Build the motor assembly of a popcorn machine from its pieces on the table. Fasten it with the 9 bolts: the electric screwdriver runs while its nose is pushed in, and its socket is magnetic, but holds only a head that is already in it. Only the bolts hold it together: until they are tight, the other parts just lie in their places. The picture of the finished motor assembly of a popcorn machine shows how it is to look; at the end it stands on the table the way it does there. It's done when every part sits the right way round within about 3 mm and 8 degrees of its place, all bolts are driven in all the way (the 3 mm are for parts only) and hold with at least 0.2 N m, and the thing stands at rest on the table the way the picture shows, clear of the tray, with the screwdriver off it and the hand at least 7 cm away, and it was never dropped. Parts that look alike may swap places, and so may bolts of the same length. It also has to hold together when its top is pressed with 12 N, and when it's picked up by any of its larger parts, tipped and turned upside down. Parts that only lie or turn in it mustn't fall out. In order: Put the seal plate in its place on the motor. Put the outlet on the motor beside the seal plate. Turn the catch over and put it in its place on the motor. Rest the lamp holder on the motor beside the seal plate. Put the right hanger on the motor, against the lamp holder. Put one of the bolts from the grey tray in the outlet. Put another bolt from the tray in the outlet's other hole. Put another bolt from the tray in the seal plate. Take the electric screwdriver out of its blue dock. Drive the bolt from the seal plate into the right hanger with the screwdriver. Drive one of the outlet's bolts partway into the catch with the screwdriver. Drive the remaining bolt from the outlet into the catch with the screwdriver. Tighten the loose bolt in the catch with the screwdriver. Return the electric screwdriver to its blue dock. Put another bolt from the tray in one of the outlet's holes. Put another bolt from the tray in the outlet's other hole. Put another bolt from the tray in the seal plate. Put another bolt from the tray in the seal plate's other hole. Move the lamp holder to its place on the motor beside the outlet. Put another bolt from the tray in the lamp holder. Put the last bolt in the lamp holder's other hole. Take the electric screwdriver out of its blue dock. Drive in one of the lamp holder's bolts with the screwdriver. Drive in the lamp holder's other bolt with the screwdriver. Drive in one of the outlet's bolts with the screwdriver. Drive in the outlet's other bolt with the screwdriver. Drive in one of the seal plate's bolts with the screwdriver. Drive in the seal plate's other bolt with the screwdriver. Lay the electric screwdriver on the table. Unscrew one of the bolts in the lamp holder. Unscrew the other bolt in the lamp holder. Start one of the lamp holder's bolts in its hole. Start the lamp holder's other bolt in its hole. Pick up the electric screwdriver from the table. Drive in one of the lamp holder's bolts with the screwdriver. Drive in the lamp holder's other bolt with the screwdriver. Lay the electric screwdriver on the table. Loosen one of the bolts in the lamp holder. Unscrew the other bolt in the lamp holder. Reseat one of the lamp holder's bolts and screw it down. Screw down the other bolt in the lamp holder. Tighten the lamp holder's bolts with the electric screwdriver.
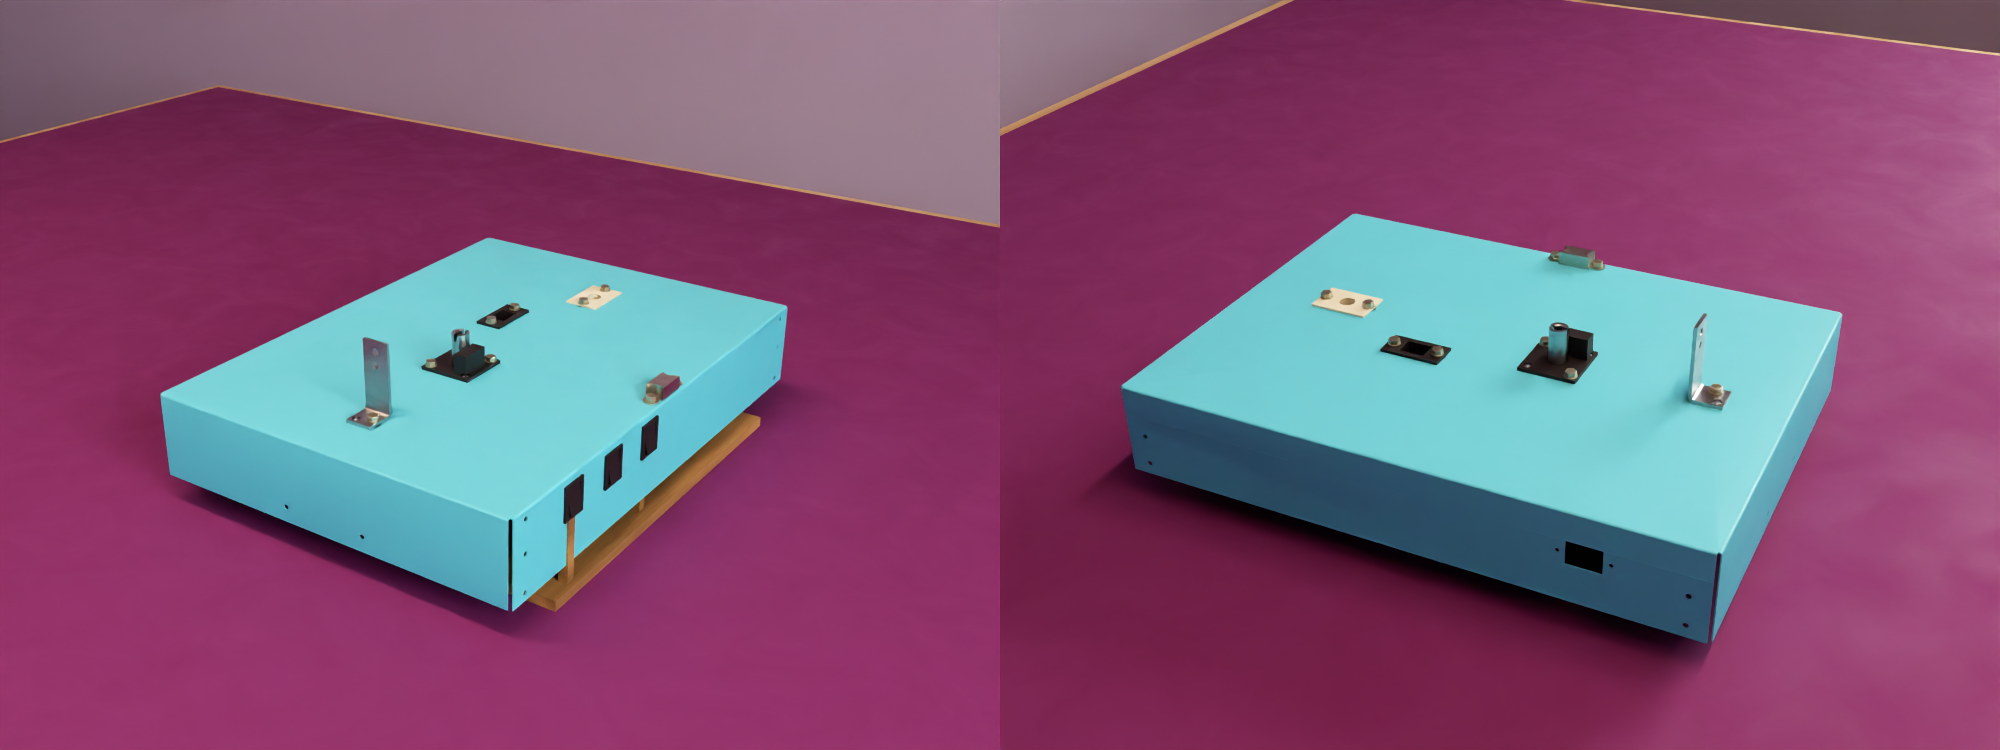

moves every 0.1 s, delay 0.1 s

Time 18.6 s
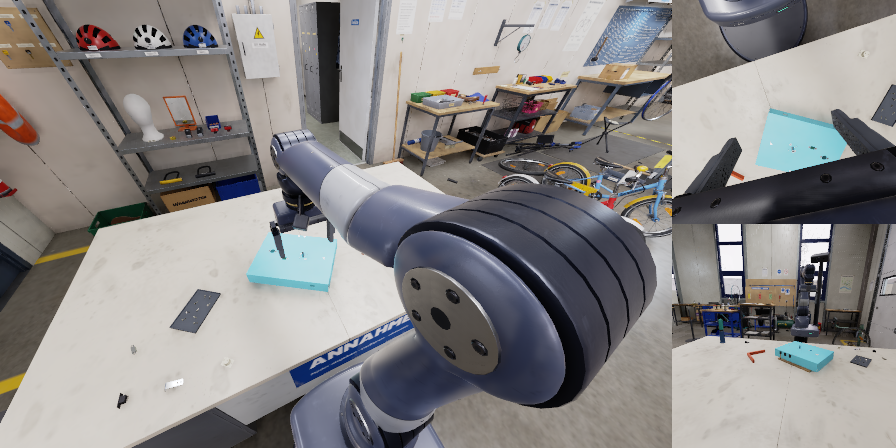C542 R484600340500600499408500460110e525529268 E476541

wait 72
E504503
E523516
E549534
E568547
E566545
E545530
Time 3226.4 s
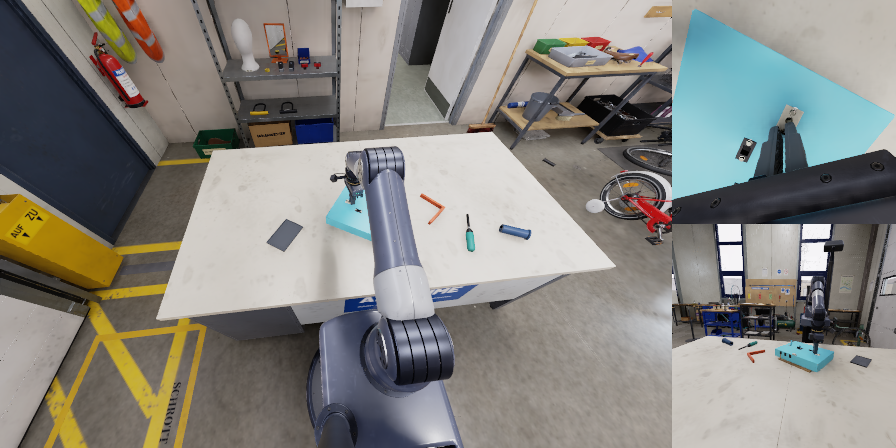C554 R513695423500600500470500595006e521588353 E494554

hold
hold
hold
hold
hold
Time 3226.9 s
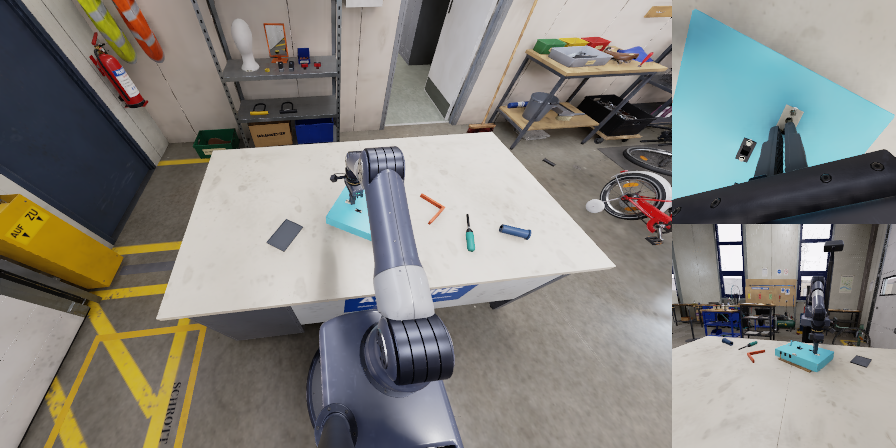C554 R513695423500600500470500595006e521588353 E494554

hold
hold
hold
R500499499500489500500
R500499499500469500500
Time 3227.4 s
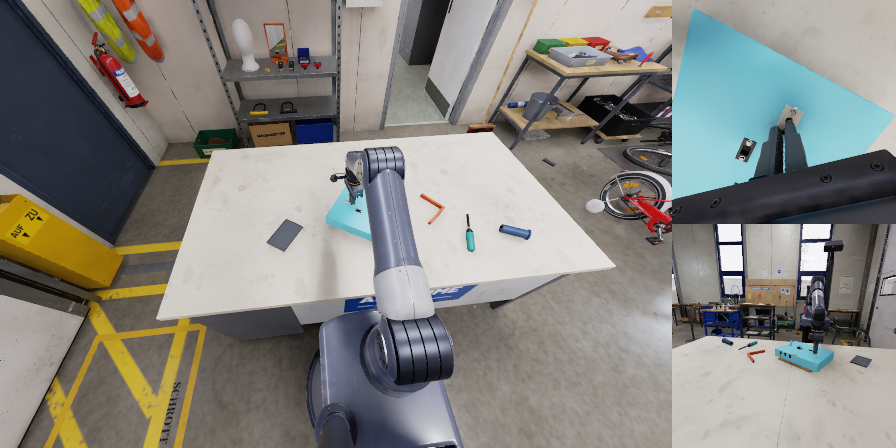C554 R513695423500600500464499593006e521588353 E494554

R500499499500455500500
R501499499499451500500
R501499499499451500500
R501499499500451500500
R501499498500450500500
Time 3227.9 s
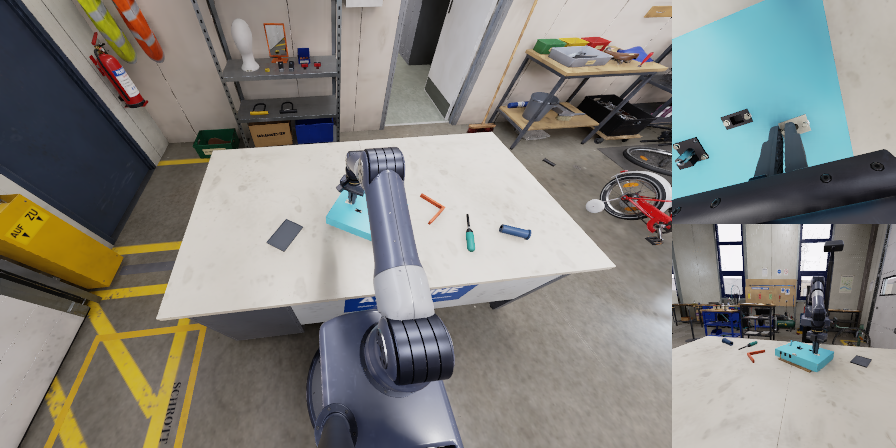C554 R517693421499600500407499538006e525586352 E494554

R501499498500450500500
R501499498500451500500
R501499498500451499500
R501499498500451499500
R502499498500450499500
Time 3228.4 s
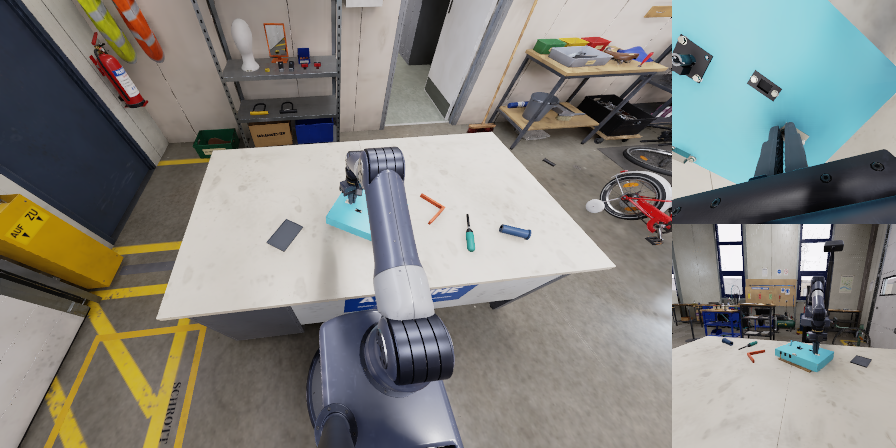C554 R517693421499600500421499439006e525586351 E494554

R502499499499450500500
R502499499499450500500
R502499499500451499500
R502499499501450499500
R502499499501451500500
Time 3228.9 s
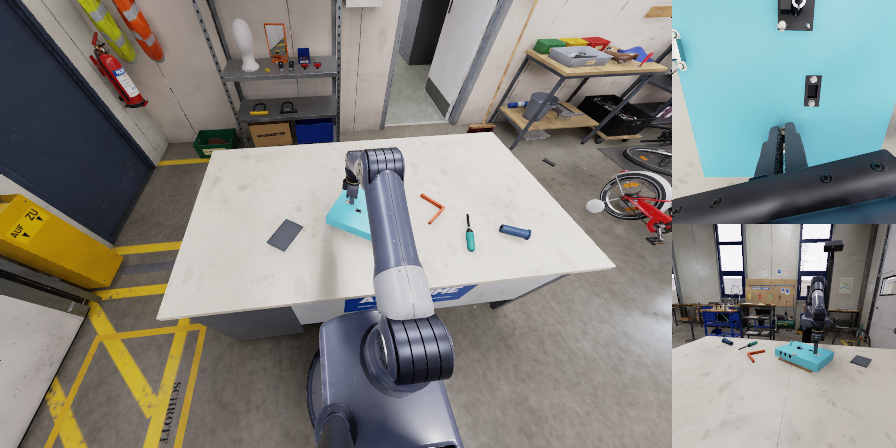C554 R513695423500600499505499400006e521588354 E494554

R502499499500451500500
R502499499500451499500
R502499499500450499500
R502498499500451500500
R502498499500451500500
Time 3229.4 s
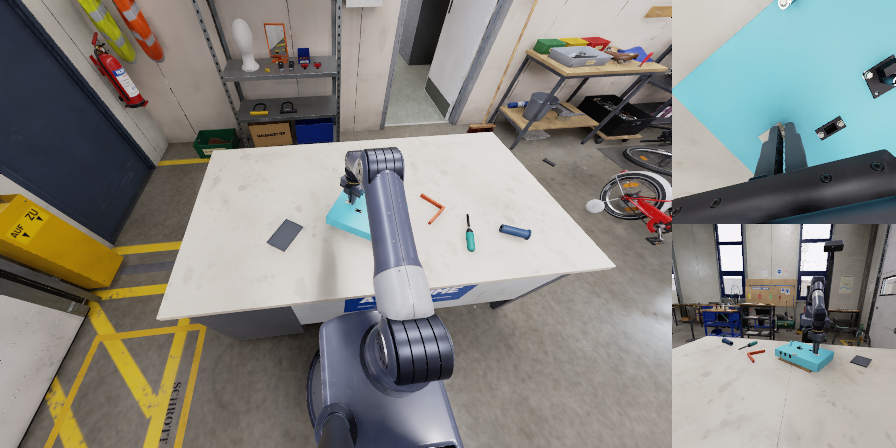C554 R513695423500600498584499445006e521588354 E494554

R502498499501462500500
R501498499501482500500
hold
hold
R501499500500500499500
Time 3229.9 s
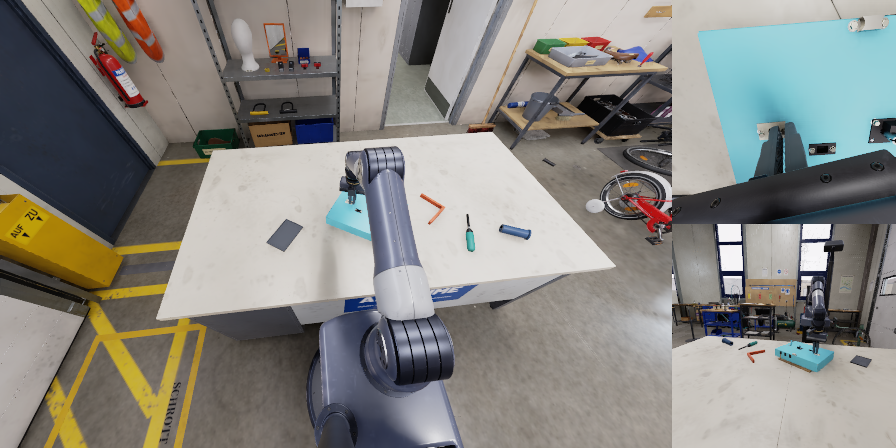C554 R517693421500600499597500478006e524586351 E494554

hold
hold
hold
hold
R501498499500500500515
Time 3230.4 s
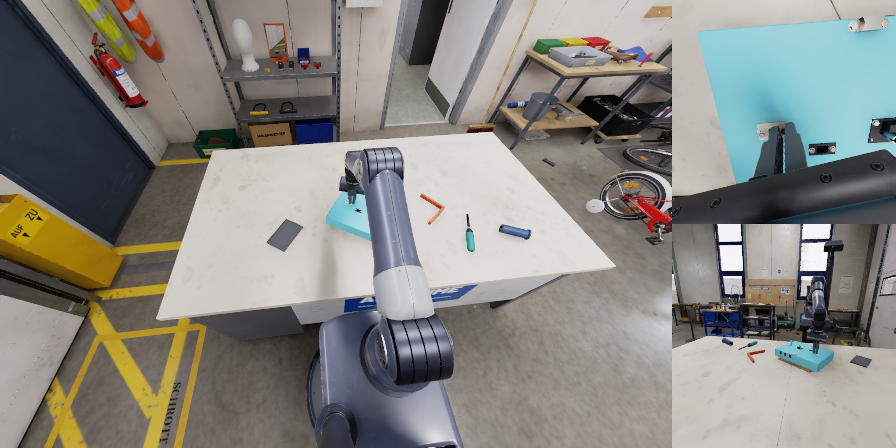C554 R513695423501600499597499478006e521588354 E494554

R501498499500500500506
R501499499
hold
R500500499500508500500
R500500499500527500500
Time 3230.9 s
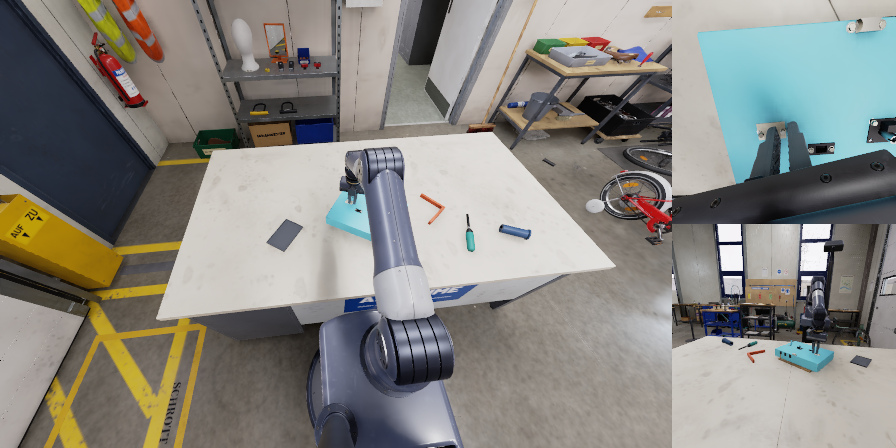C554 R513695423501600499596499473012e521588354 E494554

R500499500500543500500
R501499500501549500500
R501499499501550500500
R501499499500550500500
R500499499500550500500
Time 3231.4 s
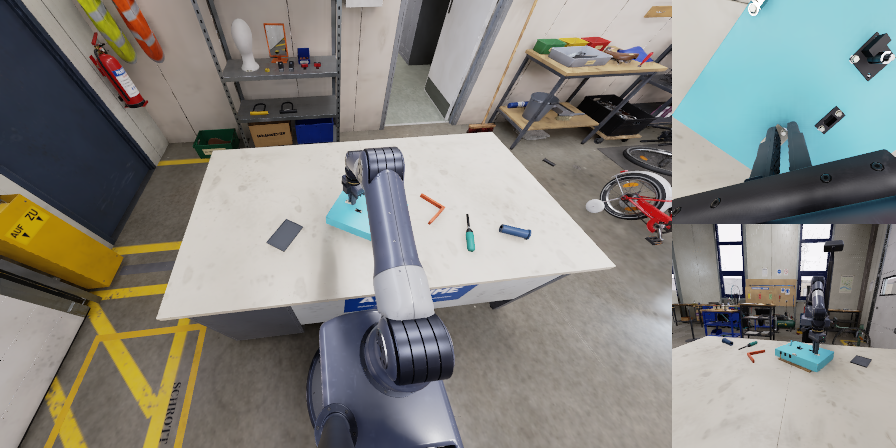C554 R513695423500600499539499408012e521588354 E494554

R500500499500549500500
R500499499500549500500
R500499500500550500500
R500498500500550500500
R500499499500550500500
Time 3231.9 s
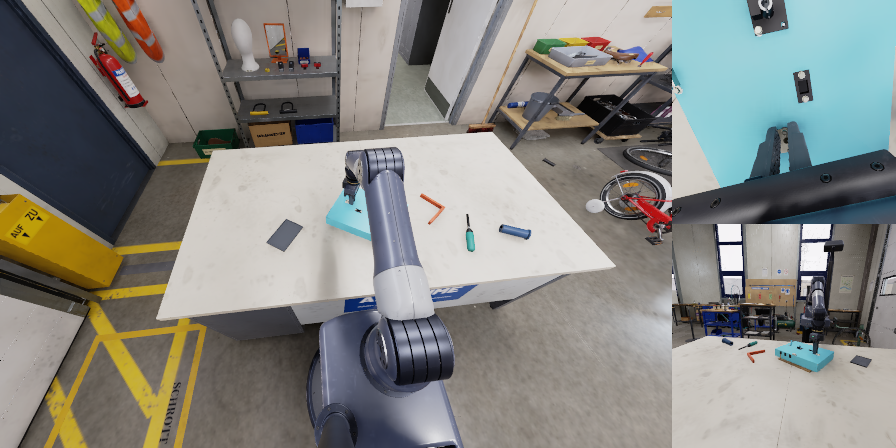C554 R513695423500600499447499415012e521588354 E494554

R500499500500549500500
R501499500500549500500
R501499499501550500500
R501499498501550500500
R500499499500550500500
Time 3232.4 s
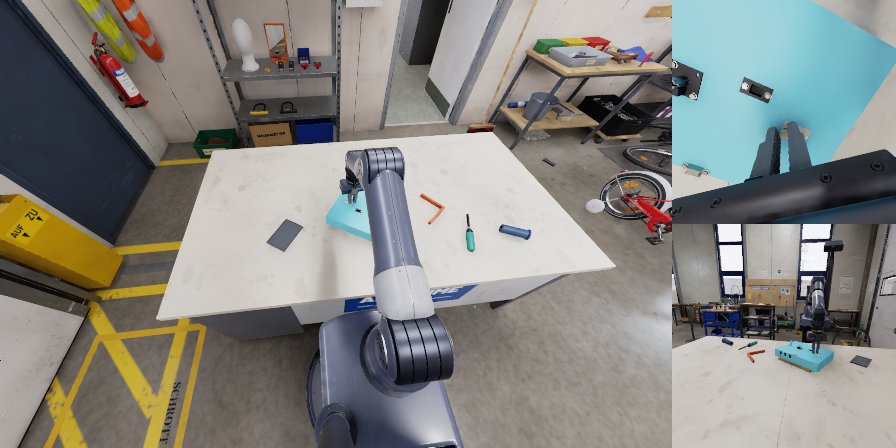C554 R513694423500600499401500484012e521588354 E494554

R500500499500550501500
R501500499500550500500
R501499499500550500500
R500499499500549500500
R500499499500550500500
